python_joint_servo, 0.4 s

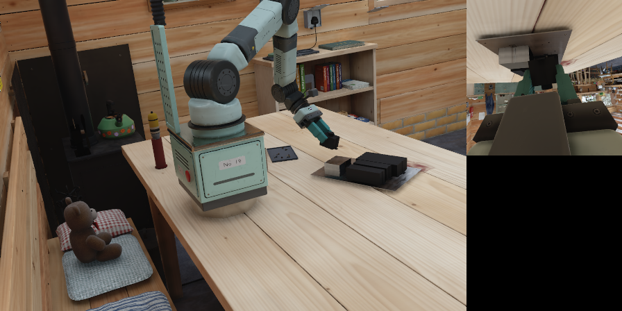R joints -24 58 17 107 -75 64 -20, 425 98 96, 31 -66 -68, 87 48 -7, 38. Camera -417 -1296 622, 32 89 -33, 92 -37 -11
arm.servo_j([-0.423, 1.019, 0.301, 1.875, -1.318, 1.123, -0.353])
arm.gripper.move(0.038)

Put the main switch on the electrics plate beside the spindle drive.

arm.servo_j([-0.443, 1.118, 0.178, 1.801, -1.422, 1.217, -0.241])
arm.gripper.move(0.000)
